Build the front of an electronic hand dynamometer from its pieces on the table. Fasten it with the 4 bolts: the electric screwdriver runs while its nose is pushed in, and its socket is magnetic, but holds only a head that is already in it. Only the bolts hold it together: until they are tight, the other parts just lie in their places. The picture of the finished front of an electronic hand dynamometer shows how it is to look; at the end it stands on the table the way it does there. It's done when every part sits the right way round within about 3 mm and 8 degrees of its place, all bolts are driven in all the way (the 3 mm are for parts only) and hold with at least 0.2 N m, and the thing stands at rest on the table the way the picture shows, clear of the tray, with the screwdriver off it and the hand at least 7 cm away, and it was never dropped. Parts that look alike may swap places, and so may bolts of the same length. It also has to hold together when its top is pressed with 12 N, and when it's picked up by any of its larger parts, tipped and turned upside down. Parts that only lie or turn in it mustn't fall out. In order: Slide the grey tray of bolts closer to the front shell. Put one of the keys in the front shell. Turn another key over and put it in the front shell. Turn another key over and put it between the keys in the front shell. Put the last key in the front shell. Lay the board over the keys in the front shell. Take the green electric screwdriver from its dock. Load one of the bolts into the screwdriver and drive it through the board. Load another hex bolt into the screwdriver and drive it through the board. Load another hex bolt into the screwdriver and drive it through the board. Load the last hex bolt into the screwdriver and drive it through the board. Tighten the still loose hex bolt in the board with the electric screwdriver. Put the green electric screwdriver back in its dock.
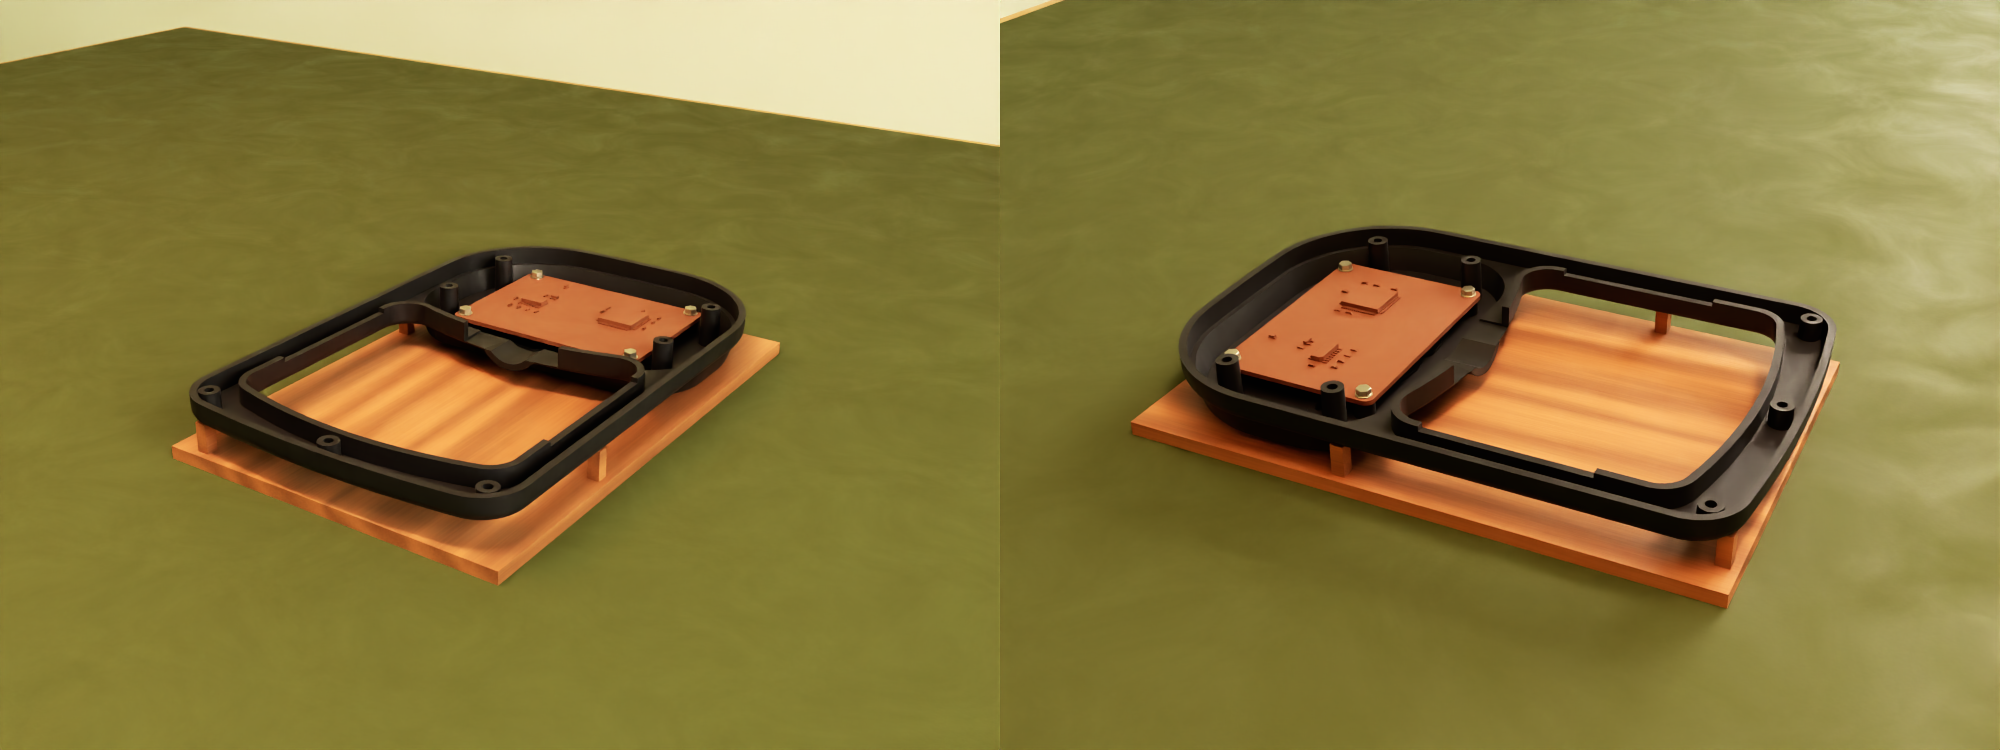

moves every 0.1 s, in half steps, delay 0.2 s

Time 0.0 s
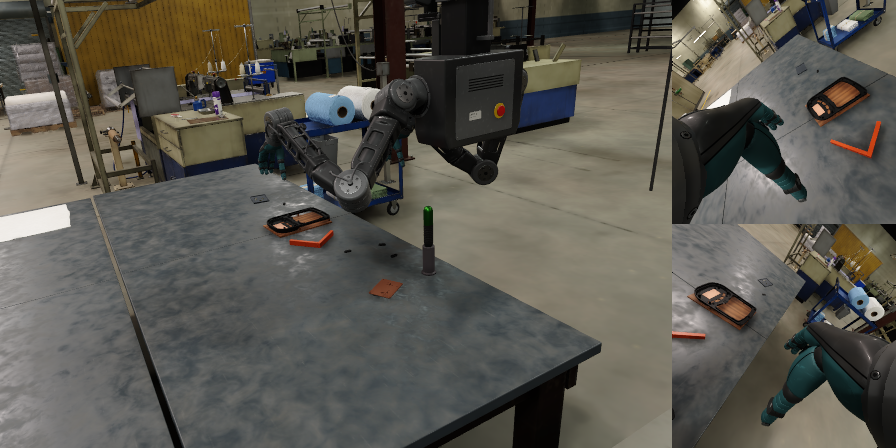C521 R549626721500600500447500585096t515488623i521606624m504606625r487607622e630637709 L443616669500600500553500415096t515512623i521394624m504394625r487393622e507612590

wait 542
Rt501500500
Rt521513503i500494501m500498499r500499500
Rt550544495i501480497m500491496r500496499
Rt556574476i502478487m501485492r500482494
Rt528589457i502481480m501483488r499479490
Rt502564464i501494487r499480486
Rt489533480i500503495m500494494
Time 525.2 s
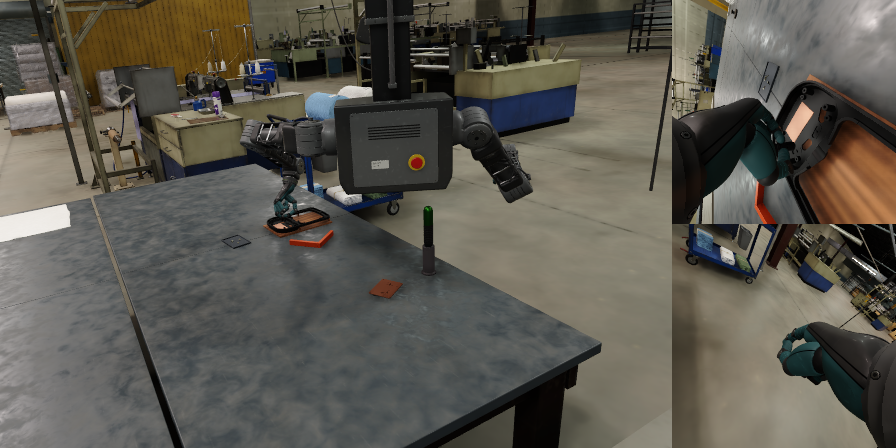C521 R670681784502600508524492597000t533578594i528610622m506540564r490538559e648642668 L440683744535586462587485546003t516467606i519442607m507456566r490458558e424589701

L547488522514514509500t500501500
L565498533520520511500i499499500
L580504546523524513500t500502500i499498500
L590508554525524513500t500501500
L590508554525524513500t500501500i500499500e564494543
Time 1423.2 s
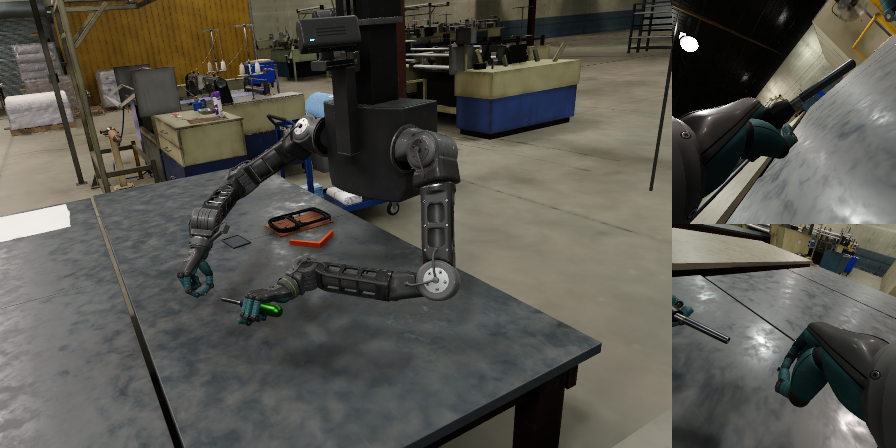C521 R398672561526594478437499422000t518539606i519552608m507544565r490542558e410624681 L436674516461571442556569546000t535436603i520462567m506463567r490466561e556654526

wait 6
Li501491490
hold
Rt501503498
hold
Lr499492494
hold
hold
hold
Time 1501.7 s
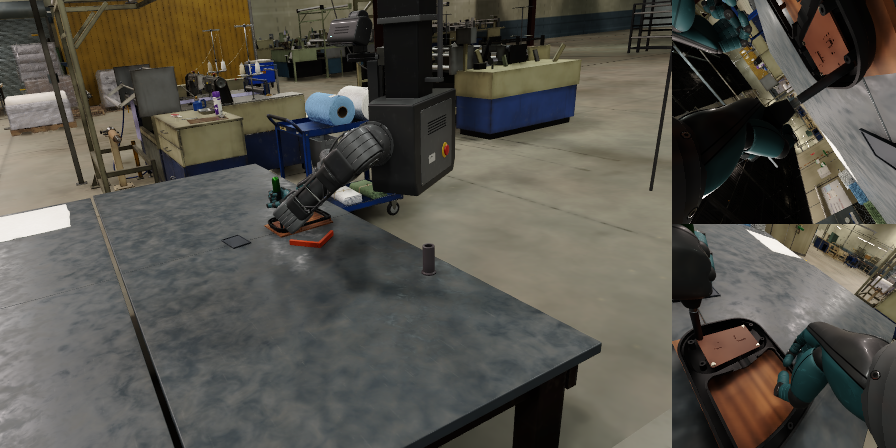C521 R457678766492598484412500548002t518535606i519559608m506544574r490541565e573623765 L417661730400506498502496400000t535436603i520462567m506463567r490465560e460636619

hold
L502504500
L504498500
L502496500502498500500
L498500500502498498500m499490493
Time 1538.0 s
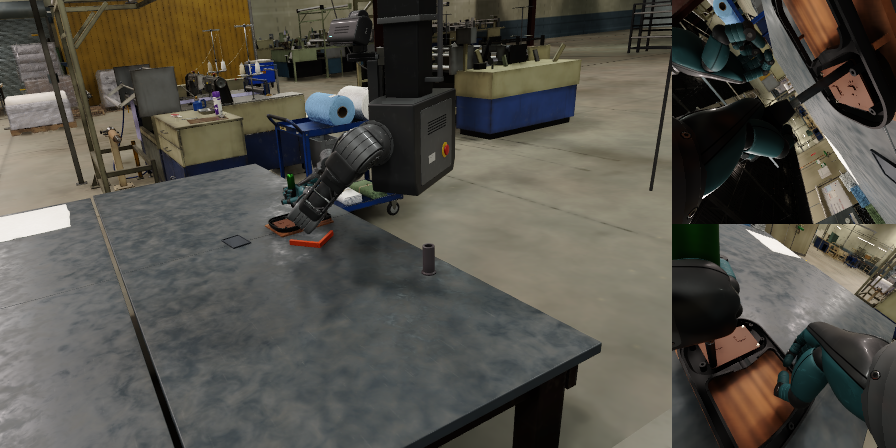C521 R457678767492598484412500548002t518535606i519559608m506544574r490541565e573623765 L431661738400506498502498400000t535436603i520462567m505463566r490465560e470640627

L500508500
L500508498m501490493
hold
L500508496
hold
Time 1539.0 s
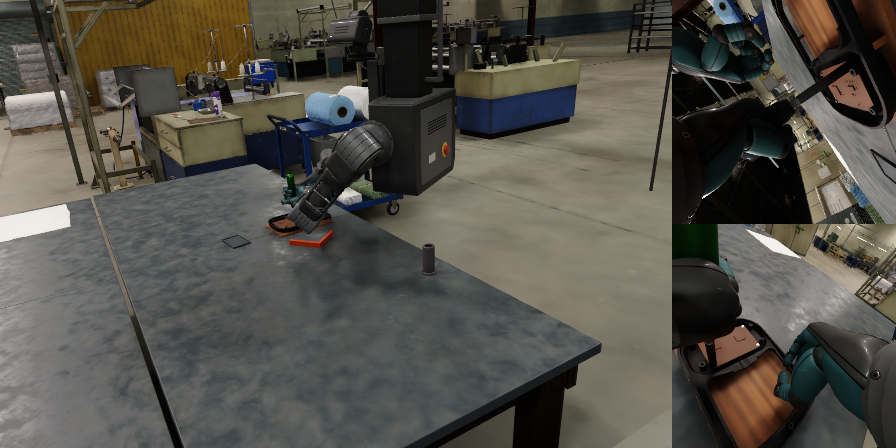C521 R457678767492598484412500548002t518535606i519559608m506544574r490541565e573623765 L431661738400506498502498400000t535436603i520462567m506463566r491465560e470641627

hold
L502508498
Lm499490493
hold
hold
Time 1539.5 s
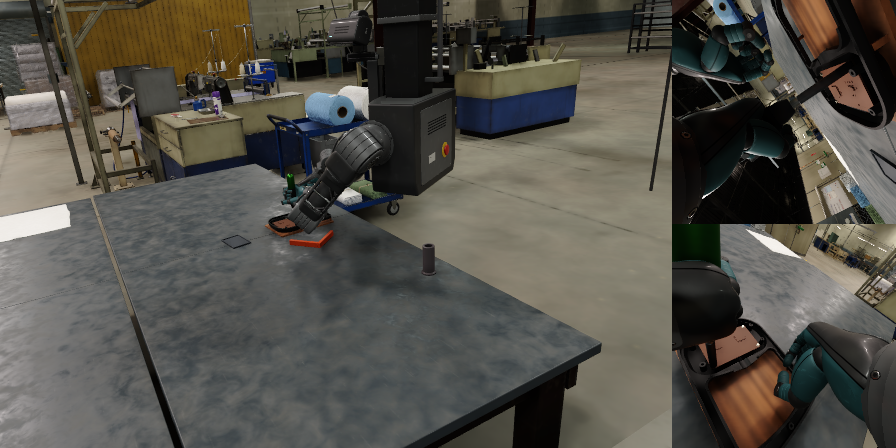C521 R457678767492598484412500548002t518535606i519559608m506544574r490541565e573623765 L431661738400506498502497400000t535436603i520462567m506463567r491465560e470641627

Lr499493493
Li501491490
hold
hold
hold
Lm501490493
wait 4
Lr500493493e597564491
hold
L502516494m500490494
hold
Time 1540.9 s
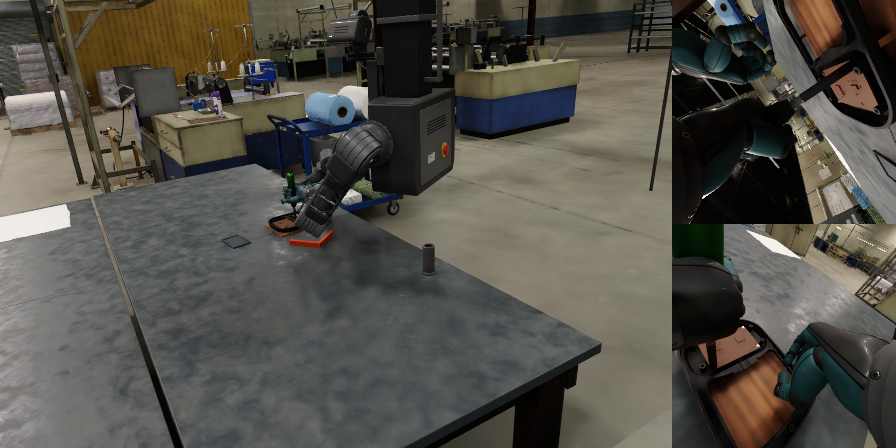C521 R456678766492598484412500548002t518535606i519559608m506544574r490541565e573623765 L431661738400506498502497400000t535436603i520462566m506463566r490465560e475644626

L498506498r500492494
L502502498m500489495e492498500
L504498498i501491492r499492494
L500500498500500500500e484494499
L492504500500500492500m499489495e478490501
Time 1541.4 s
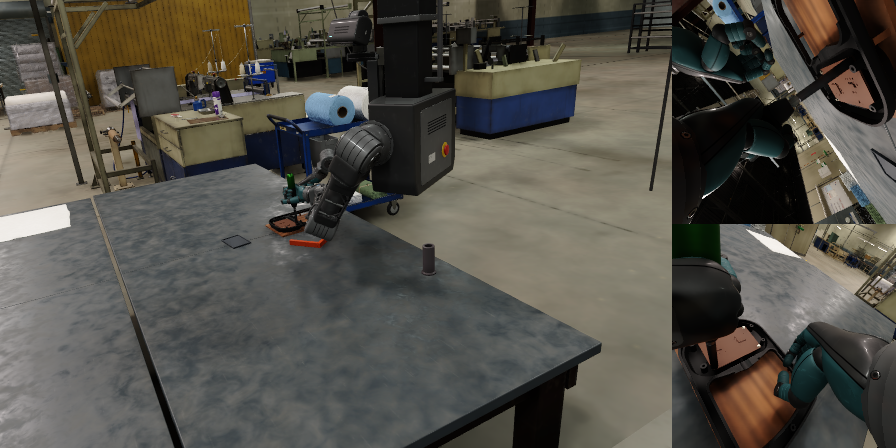C521 R457679766492598484412500548002t518535606i519559608m506544574r490541565e573623765 L431660738400505497502497400000t535436603i520462566m506463565r491465559e482648626

L478512499499500480500e472484501
L468516498499500470500r499492495e468480498
L466518498502500466500e464478498
L468520496502500468500e468482498
L474518497501500472500
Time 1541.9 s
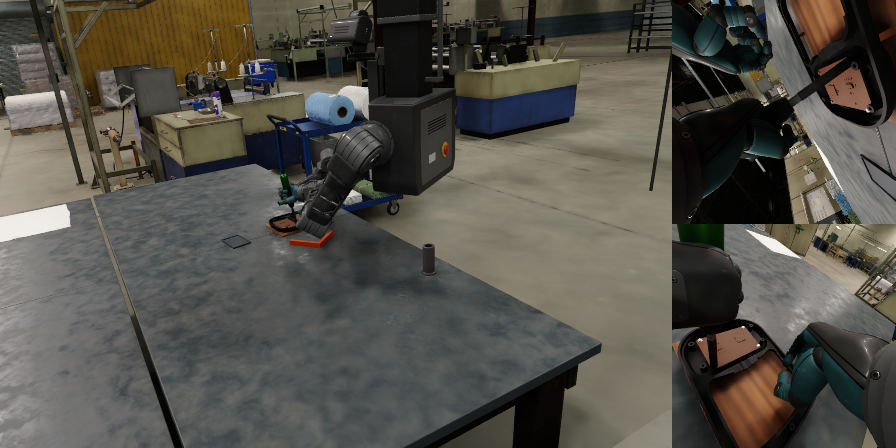C521 R457678767492598484412500548002t518535606i519559608m506544574r490541565e573622765 L427663738402521497502497400000t535436603i520461566m505462565r490465559e476645625

L480512499501500478500
L490502500501500486500
L500490500500502496500
L508480500500502504500
L514472501500500510500
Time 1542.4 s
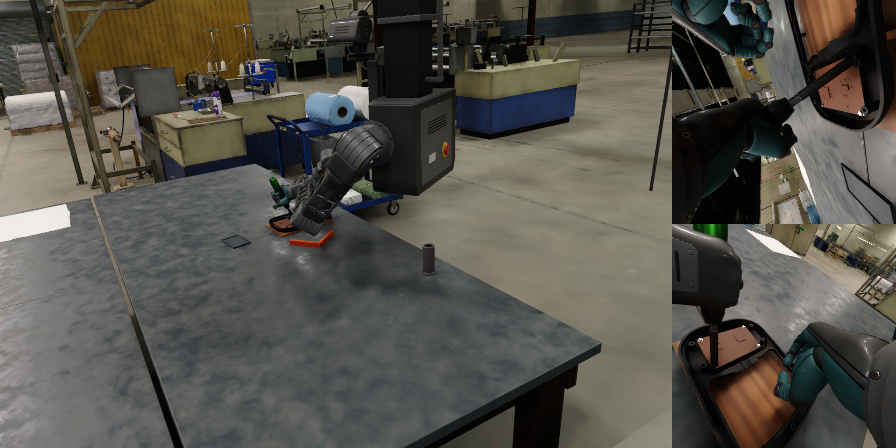C521 R457678766492598484412500548002t518535606i519559608m506544574r490541565e573623765 L421667738408538497503498400000t535436603i520461566m505462566r490465560e471642625

L520466501499500518500m500490495
L526462501499500526500
L528466501499500528500
L528470501499500526500
L524478501499500524500
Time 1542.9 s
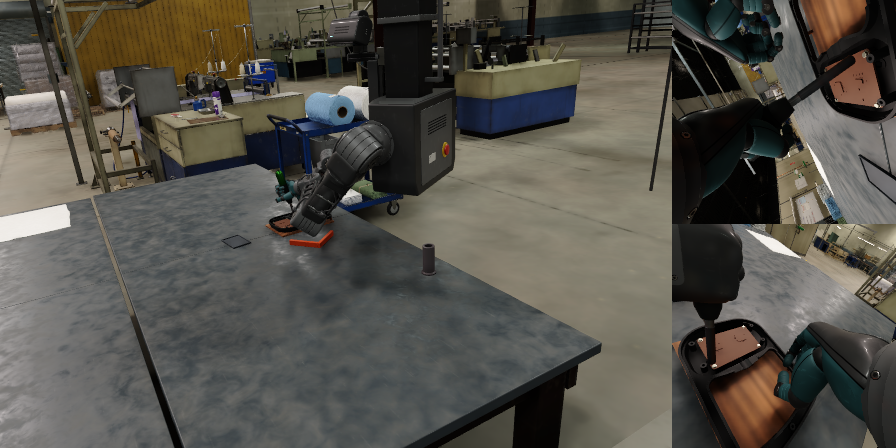C521 R457678767492598484412500548002t518535606i519559608m506544574r490541565e573623765 L426658738403523497502497400000t535436603i520461566m505462566r490465560e471642625

L518486501499500518500i501491492
L508492500r500492493
Lm500490495
hold
hold
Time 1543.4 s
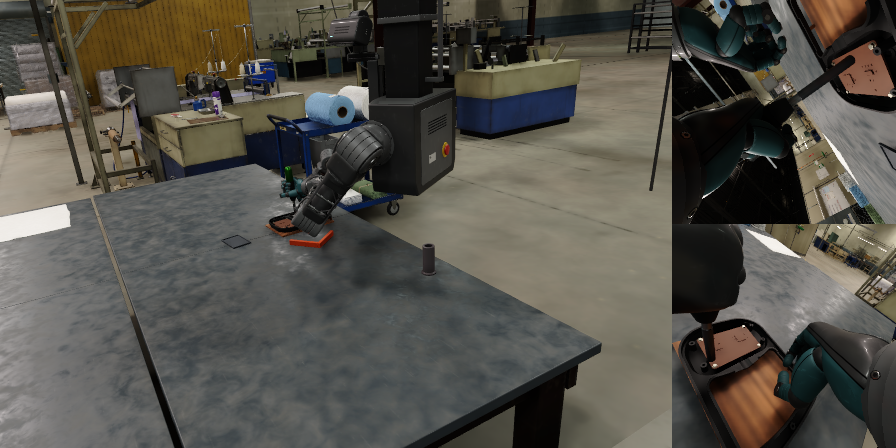C521 R457678766492598484412500548002t518535606i519559608m506544574r490541565e573623765 L431653738400508497502497400000t535435603i520461566m505462566r491465560e472643625

hold
hold
hold
hold
Lr499492494
hold
hold
hold
hold
hold
hold
Lr499493494
hold
hold
Li501492492
Lm500490494
hold
hold
hold
hold
hold
hold
Lm499490495
hold
hold
Lr499493493
Li500492492
hold
hold
hold
hold
hold
hold
hold
hold
hold
Li501492492
Lm500490494r499492494
hold
hold
hold
hold
hold
Lm500490495
hold
hold
hold
Lr500492494
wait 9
Lr499493493
hold
hold
hold
hold
hold
hold
hold
hold
Li501492492
Lr499492494
hold
hold
hold
hold
hold
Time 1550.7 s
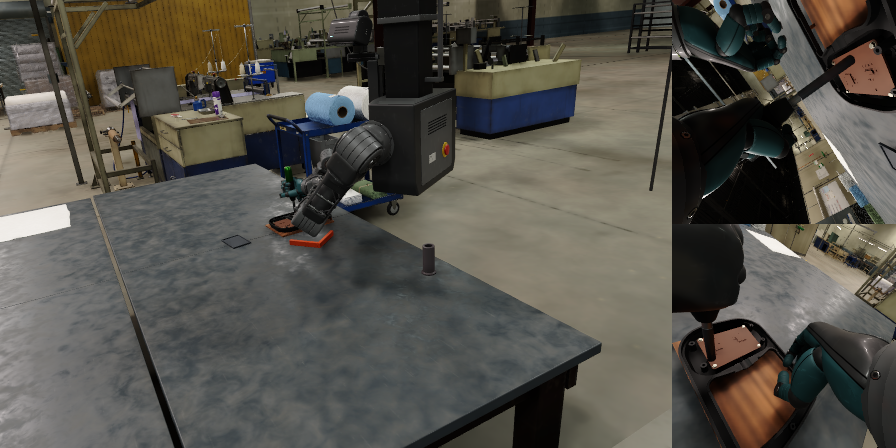C521 R457678766492598484412500548002t518535606i519559608m506544574r490541565e573623765 L430653738400508497502497400000t535435603i520461566m505462565r490465560e472643625

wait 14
Lm499490494
hold
hold
hold
hold
hold
hold
hold
Lm500490495
hold
hold
hold
hold
hold
hold
hold
hold
hold
hold
hold
Lm500490494
hold
hold
hold
hold
hold
hold
hold
Lm500490495
hold
hold
Li500492492
hold
hold
hold
hold
hold
hold
hold
hold
hold
Li501492492
hold
hold
hold
hold
hold
hold
hold
hold
Lm499490494
hold
hold
hold
hold
hold
hold
hold
hold
Lm500490495
Lr500493493
hold
hold
hold
hold
hold
hold
Li501492492
hold
hold
hold
Lr499492494
hold
hold
Lm500490494
hold
hold
hold
hold
hold
hold
hold
hold
hold
hold
Lm500490495
hold
Lr498493494
hold
hold
hold
hold
Lr500492494
hold
hold
hold
hold
hold
L500494502m499490494
L500478500
L500456500
L498432500e482486503
L498416502
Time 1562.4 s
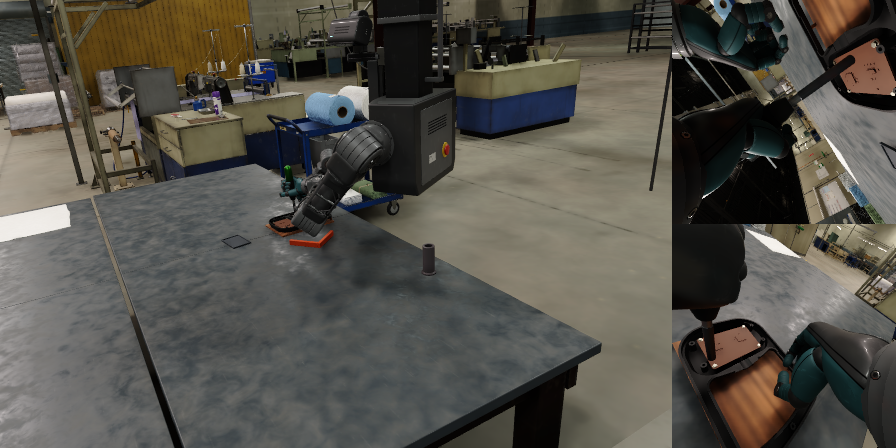C521 R457679766492598484412500548002t518535606i519559608m506544574r490541565e573623765 L431652738400508497502497400000t535435603i520461566m505462566r490465560e472643625

L498408502
L498406502
L498404500
L498404500502498500500r499493493e467458516
L500412500e461450516
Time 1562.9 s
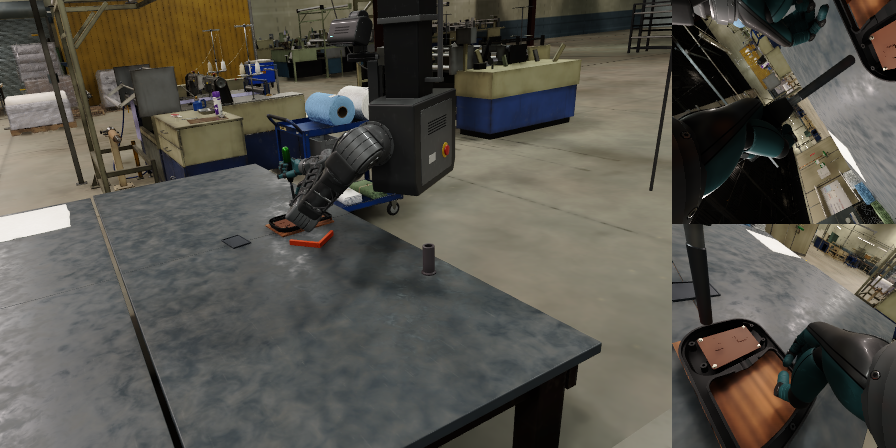C521 R457678766492598484412500548002t518535606i519559608m506544574r490541565e573623765 L430631738400508497502497400000t535435603i520461566m505462566r490465560e468638627

L500424502
L502446502m500490495
L504466502e486476507
L502484500
hold
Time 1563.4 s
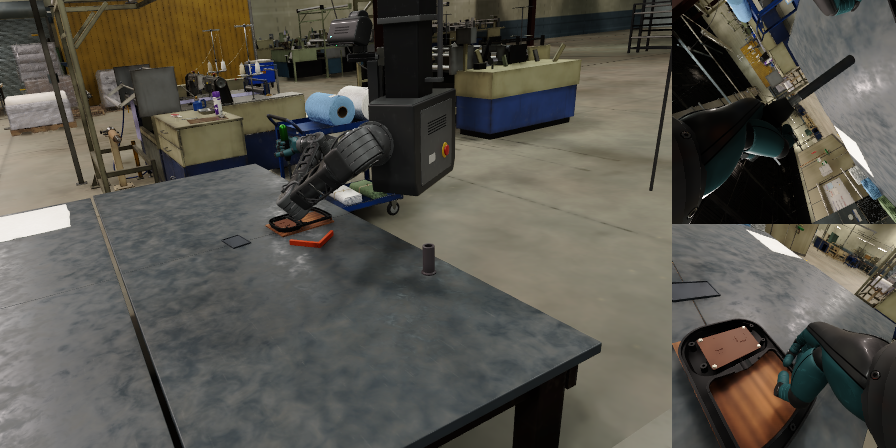C521 R457678767492598484412500548002t518535606i519559608m506544574r490541565e573623765 L430611738400508497503497400000t535435603i520461566m505462566r490465560e462629631

hold
hold
hold
hold
hold
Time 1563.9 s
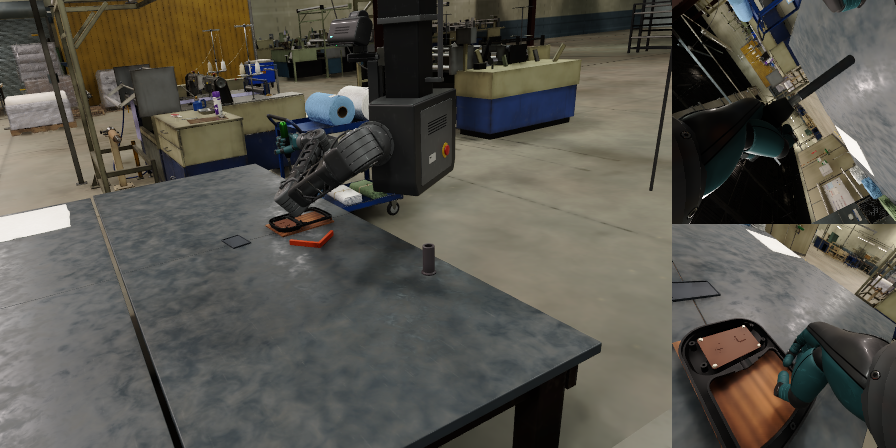C521 R457678767492598484412500548002t518535606i519559608m506544574r490541565e573623765 L431609738400508497503497400000t535435603i520461566m505462566r490465560e460627632

hold
B499500501
B498498506
L500498500i500492492r500492494 B497494513
B495490522
B492486530
B489482538
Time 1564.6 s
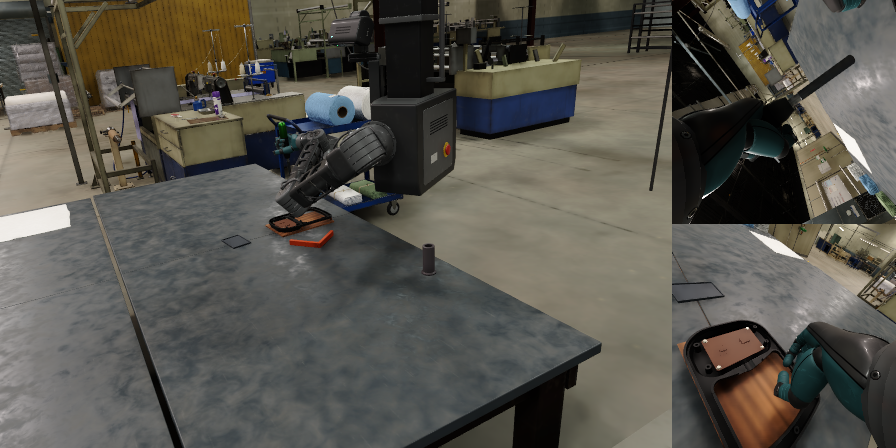C521 R455679765492598484411500545002t518535606i519559608m506544574r490541565e572623766 L429609736400507494506497400000t535435603i520461566m505462566r491465560e461627631

B486479545
B484476552
B481473558
B477470564
Lr499493494 B473468569
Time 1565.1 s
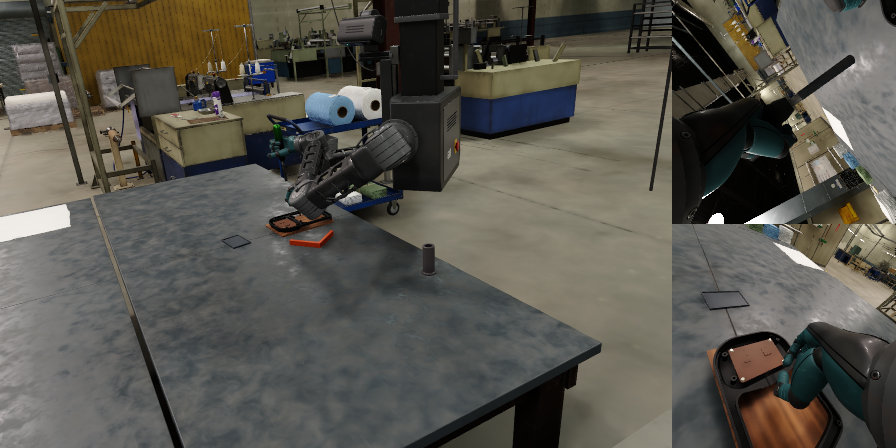C521 R448679755495598483406500533002t518535606i519559608m506544574r490541565e563623773 L427609723402508481519497402000t535435603i520461566m505462566r491465560e473627623

Lm500490494 B468467574
B464467578
Li501492492 B461467582
L500500500500500498500 B458468584
B454469586
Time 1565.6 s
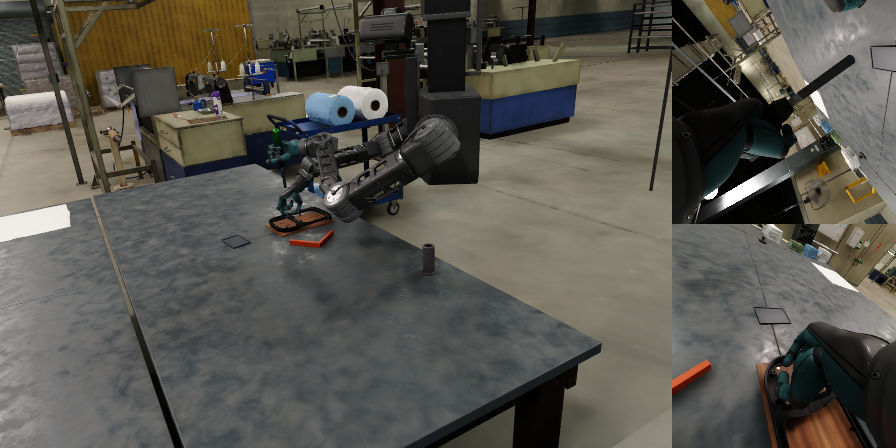C521 R443679729500598482400500505002t518535606i519559608m506544574r490541565e550623779 L431609692412508454546497411000t535435603i520461566m506462566r490465560e501627611

B451472586
L502500502 B449475587
B449478586
B449482585
B450487582
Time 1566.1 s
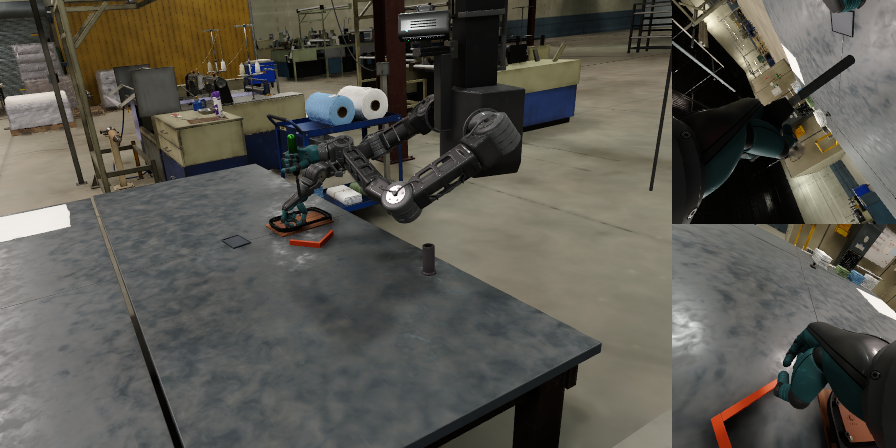C521 R452679695505598483404501473002t518535606i519559608m506544574r490541565e538623776 L453609656430508429571497430000t535435603i520461566m506462566r490465560e543627601

B452490579
B454493575
L498498502500500500500 B457496571
B461498566
B465500560
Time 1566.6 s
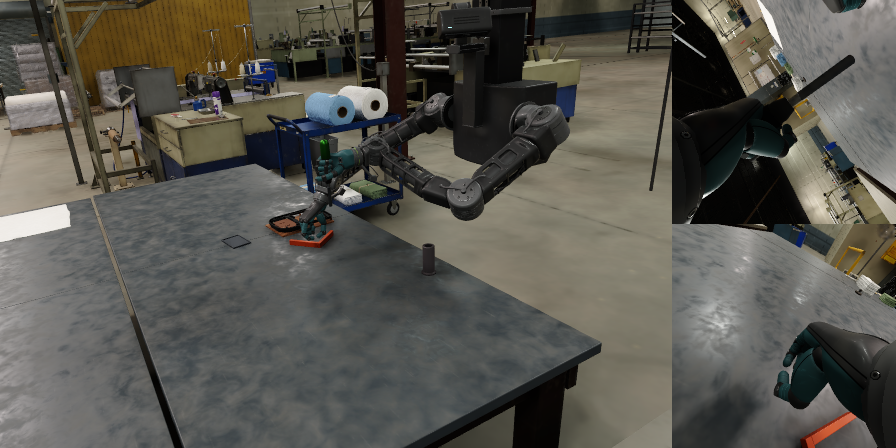C521 R474679661510598485415500447002t518535606i519559608m506544574r490541565e533623763 L486609624453508412588497453000t535435603i520461566m506462565r490465560e588627597

B470502554
B474503547
B479503540
B483503532
B488503524
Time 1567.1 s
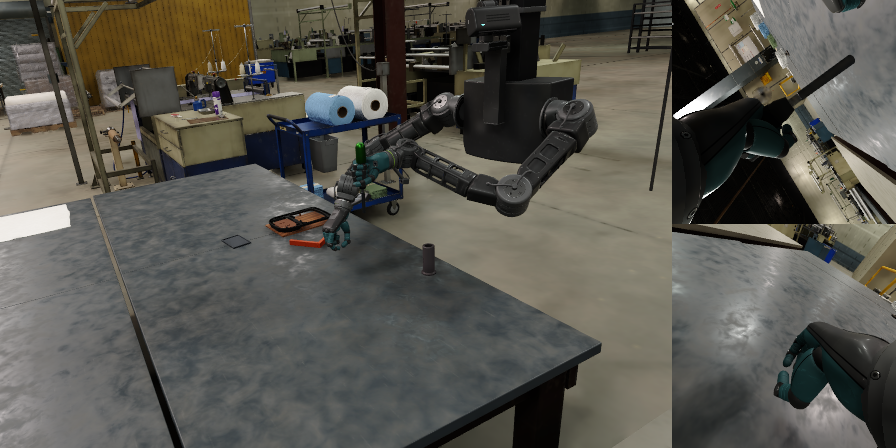C521 R496679637512598488428500431002t518535606i519559608m506544574r490541565e533623749 L515609603472507404596497471000t535435603i520461566m506462565r490465560e622627598

Lm500490495 B492502516
B496501508
hold
hold
Lr499493493
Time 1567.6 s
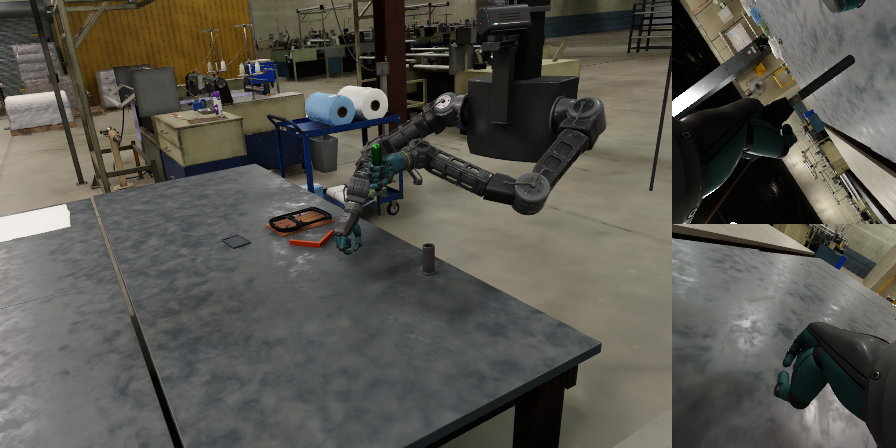C521 R504679630513598488432500427002t518535606i519559608m506544574r490541565e534623742 L525609597478507403597497478000t535435603i520461566m506462566r490464560e635627599

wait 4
Li501492492
Lr499492494
hold
hold
Lm499490495
hold
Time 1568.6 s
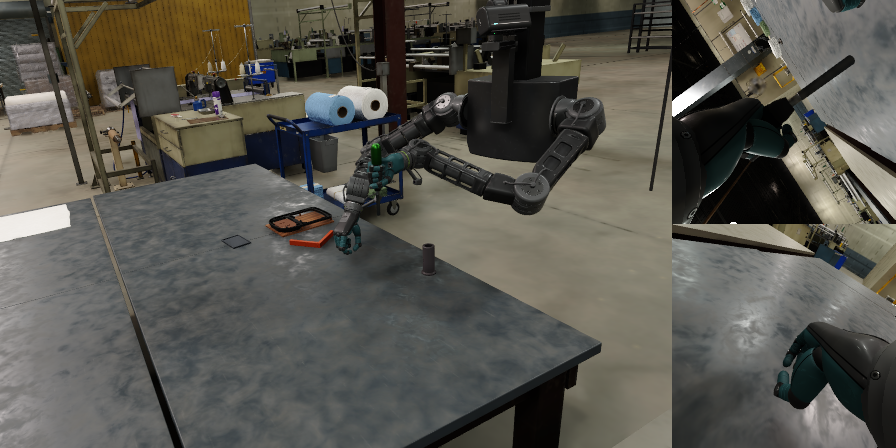C521 R504679630513598488432500427002t518535606i519559608m506544574r490541565e534623742 L525609597478507403597497478000t535435603i520461566m506462566r490465559e635627599

hold
hold
hold
hold
hold
Lm500490494
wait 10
Lm500490495
hold
hold
L502500500
L512508507500506500500r500492494
L525522513500516500500
L543538518500524500500
L557546523500530500500
L565552527500534502500
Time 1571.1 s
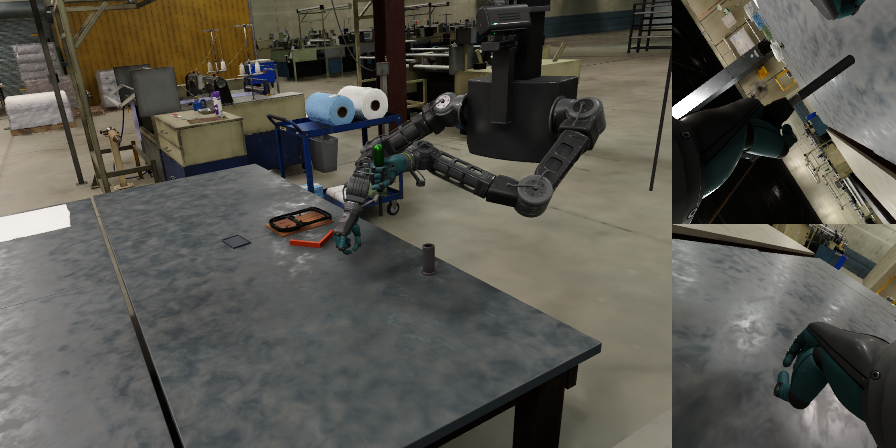C521 R503678630513598488432500427002t518535606i519559608m506544574r490541565e534623742 L527611598473507404596497473000t535435603i520461566m506462566r491464560e639629597

L567554527500536502500
L567556527500538500500
L565554529500538500500e600504457
L563552527500536500500r499492494
L557550525500532500500
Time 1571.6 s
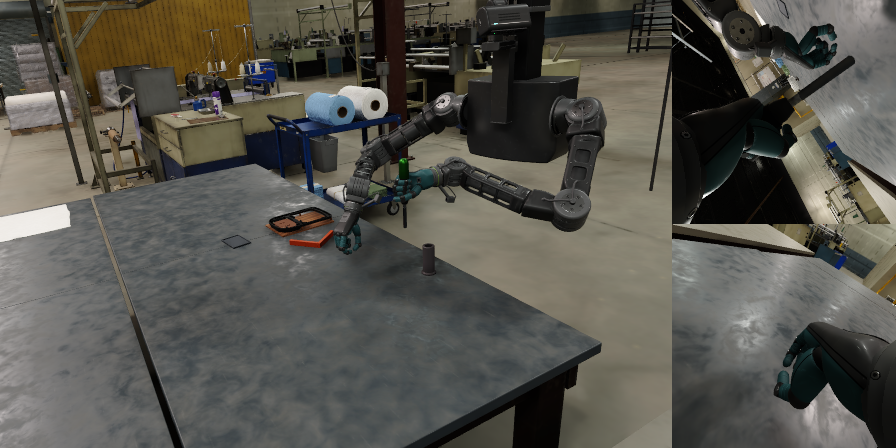C521 R504678630513598488432500427002t518535606i519559608m506544574r490541565e534623742 L542624606445506416584497445000t535435603i520461566m506462566r491464559e663637586

L545540518500524500500
L531526511500516500500
L514512505500510500500
hold
hold
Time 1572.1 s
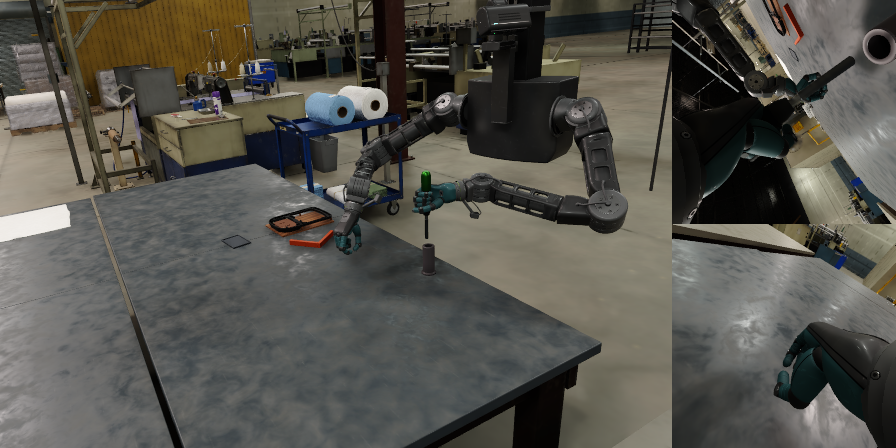C521 R504679630513598488432500427002t518535606i519559608m506544574r490541565e534623742 L555635612426505432568497426000t535435603i520461566m506462566r491464559e683637580

L500498500
hold
Lr499492494
hold
hold
hold
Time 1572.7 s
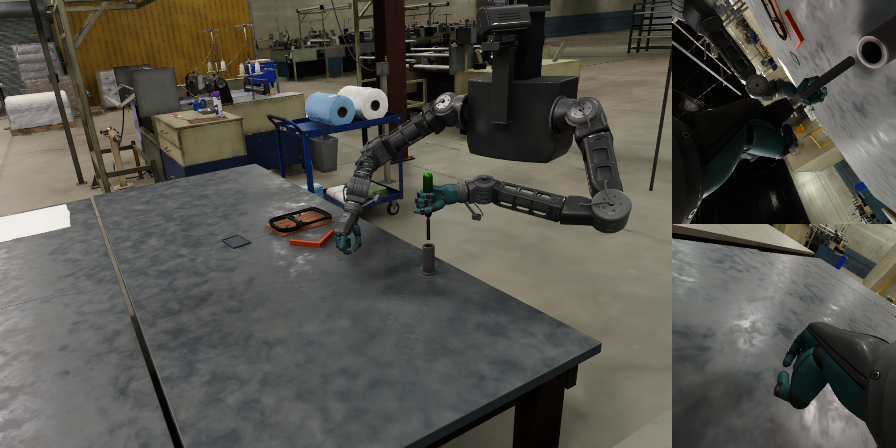C521 R504679630513598488432500427002t518535606i519559608m506544574r490541565e534623742 L555636612425504434566497425000t535435603i520461566m506462566r491464559e684637580

hold
hold
Lm500490494
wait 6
Lr498492494
hold
hold
Lr499492494
hold
hold
Lr500492494
Lm499490495
hold
hold
hold
hold
hold
Lm500490495
Li500491492
hold
hold
hold
hold
hold
Li501492492
hold
hold
Lm501490494
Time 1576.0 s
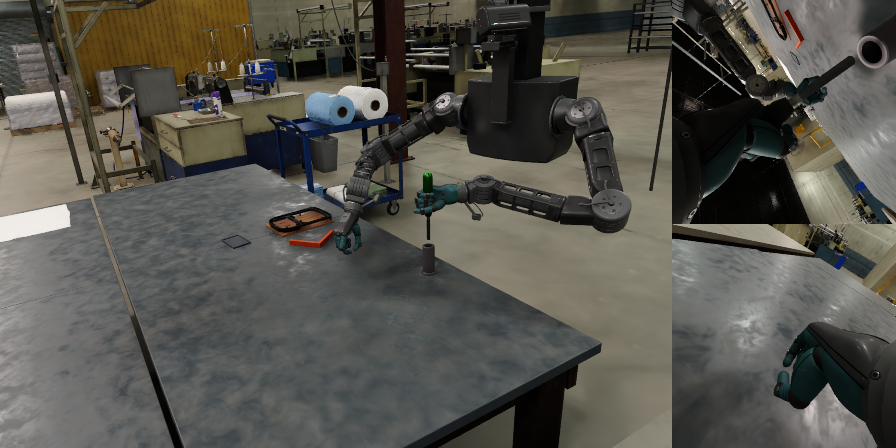C521 R504678630513598488432500427002t518535606i519559608m506544574r490541565e534623742 L555636612425504434566497425000t535435603i520461566m505462566r490464559e684637580

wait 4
Lm499490495
hold
Li501492492
hold
hold
hold
Lr499492495
hold
hold
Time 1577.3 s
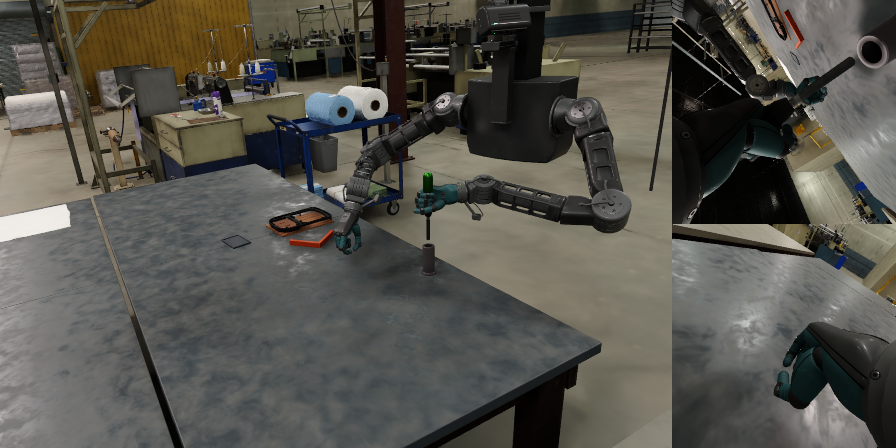C521 R504678630513598488432500427002t518535606i519559608m506544574r490541565e534623742 L555636612425504434566497425000t535435603i520461566m505462565r490464559e684637580

hold
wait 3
L494512498498500500500
L488528495
L490542498498500500500
L498548500
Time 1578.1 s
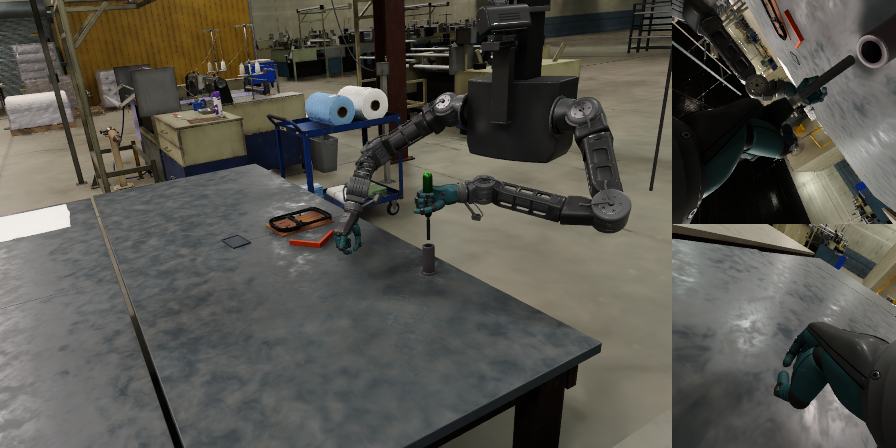C521 R504678630513598488432500427002t518535606i519559608m506544574r490541565e534623742 L555636612425504434566497425000t535435603i520461566m505462566r490464560e684637580

L502552500e511518517
L504552500r499492494
L502552500
L500550500
L500546502
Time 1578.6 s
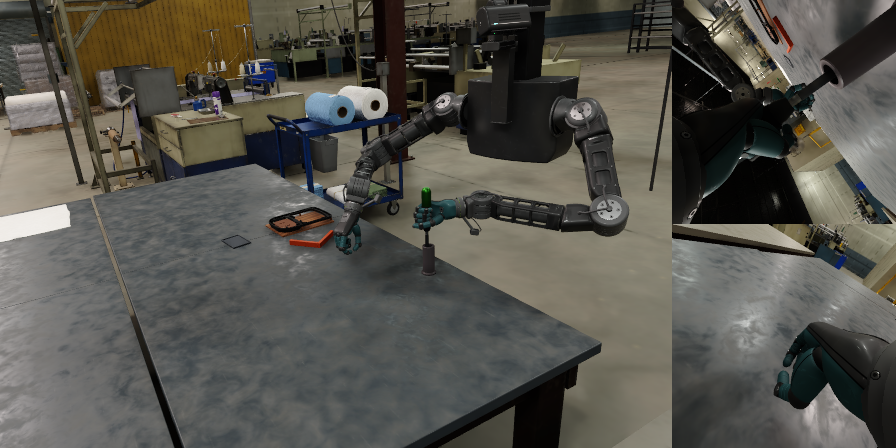C521 R504679630513598488432500427002t518535606i519559608m506544574r490541565e534623742 L554649612425502434566496425000t535435603i520461566m505462566r490464560e686642585

L502538500
L502524500
hold
hold
hold
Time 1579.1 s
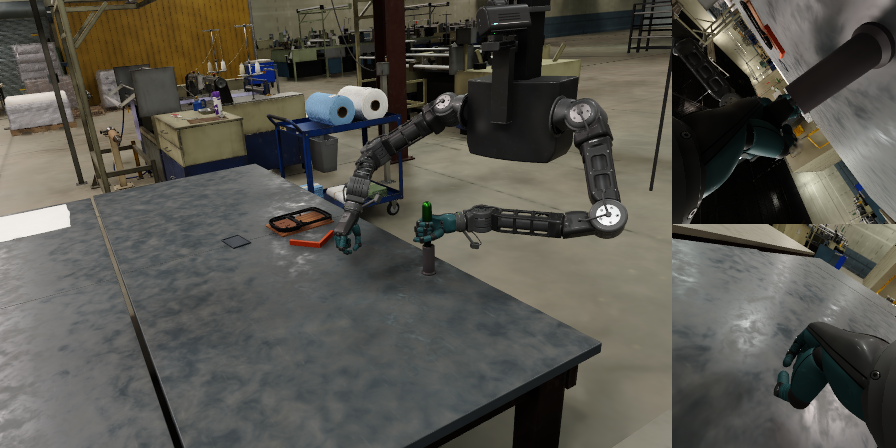C521 R504678630513598488432500427002t518535606i519559608m506544574r490541565e534623742 L555660612425502434566496425000t535435603i520461566m505462566r490464560e689647590

Lr499493493
Lm500491494
hold
hold
L498500500
L498504500
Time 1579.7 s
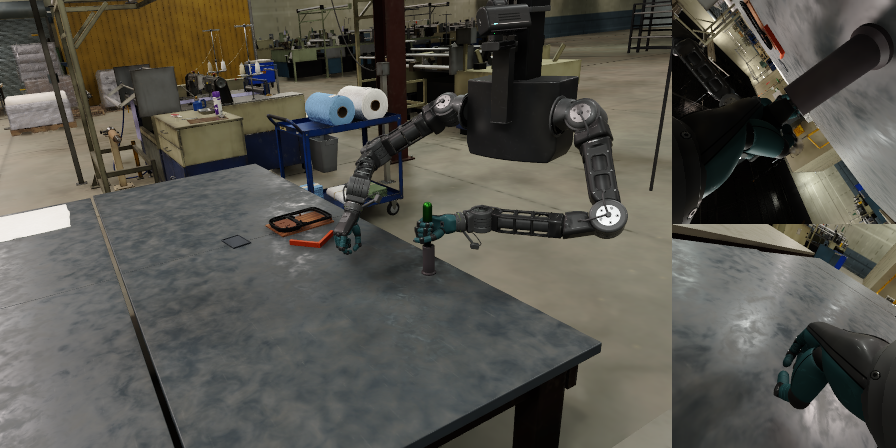C521 R504678630513598488432500427002t518535606i519559608m506544574r490541565e534623742 L555660612425503434566496425000t535435603i520461566m505462565r490465558e689647590

L498508500m500490495r499492495
L500510500
L500508500
L500498500r500492495
hold
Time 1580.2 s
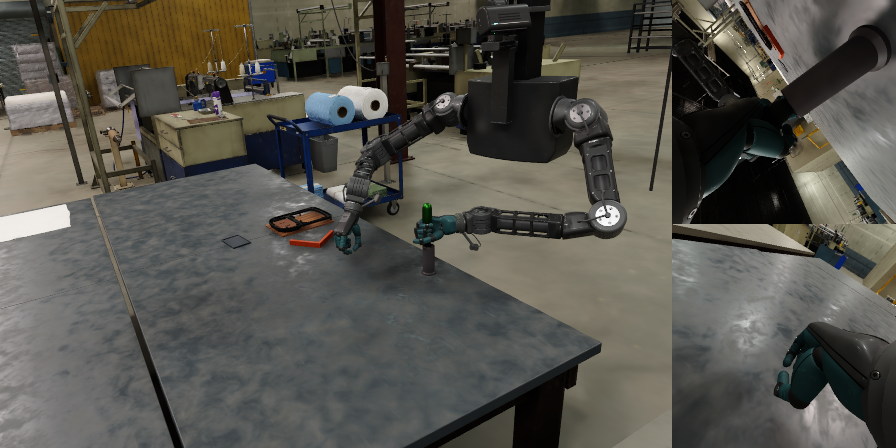C521 R504678630513598488432500427002t518535606i519559608m506544574r490541565e534623742 L554661612425502434566496425000t535435603i520461566m505462565r490465558e689648591

hold
L500500500m500490496
Lr499492496
hold
hold
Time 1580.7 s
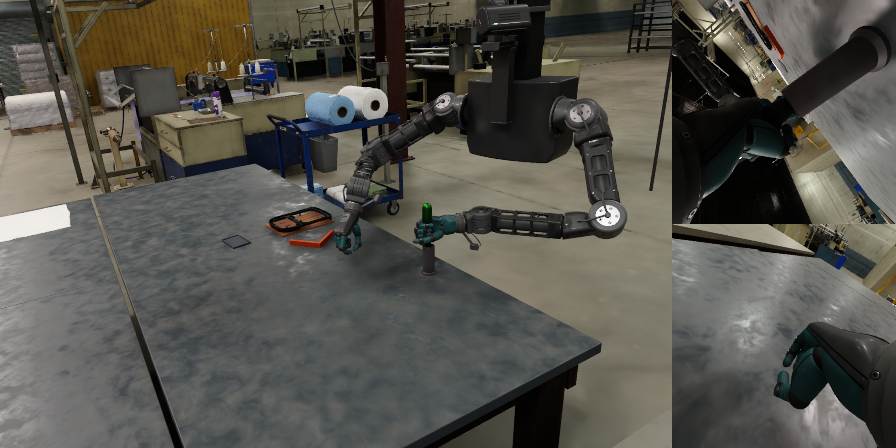C521 R504679630513598488432500427002t518535606i519559608m506544574r490541565e534623742 L554661612425503434566496425000t535435603i520461566m506462565r491464559e689648591

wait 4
L500502500m500490495
hold
L500504500
L500502500
L498502498
L498500498
L500500496r499492494
L502500496
